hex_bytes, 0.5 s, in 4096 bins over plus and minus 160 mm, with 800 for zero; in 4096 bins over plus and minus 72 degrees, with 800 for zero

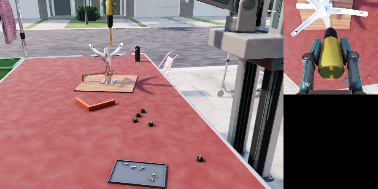R -161 69 1331, 1 100 0, 100 -1 -6, 34. Base. Camera 456, 0 36 93, 100 0 0

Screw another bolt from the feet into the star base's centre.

9477617FB8007FA81ACA3800800800
